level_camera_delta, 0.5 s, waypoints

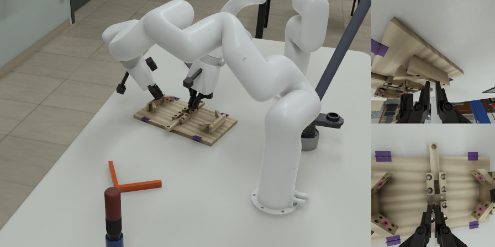R 63 828 1540, -28 95 -13, -80 -16 58, 6. L -71 822 1593, 52 84 14, -22 -2 97, 11. Camera 896, 2 51 86, 100 -4 0

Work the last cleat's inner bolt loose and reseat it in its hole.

R496499495517500489494 L504518495498500499499
